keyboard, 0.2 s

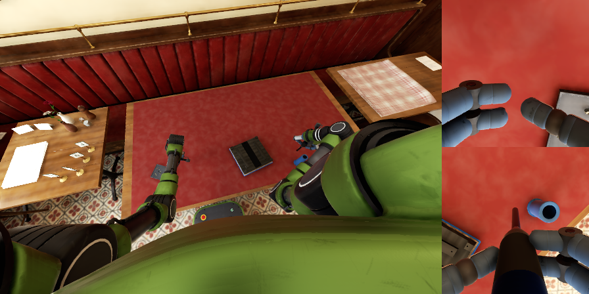R 467 741 381, 15 98 13, 89 -8 -45, 20, tips 0 -18 128, 12 19 130, -12 17 129. L -274 916 351, -7 98 20, -30 17 -94, 8, tips 0 13 130, 12 -12 131, -12 -13 131. Base. Camera 1737, 0 90 44, 100 0 0

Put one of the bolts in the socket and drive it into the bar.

R> a43 f6 w8 i4 q13 l5 x15 L> a13 f2 s7 i6 q13 j1 x3 thumb 0 -1 -2 index 0 2 -2 middle 0 1 -2
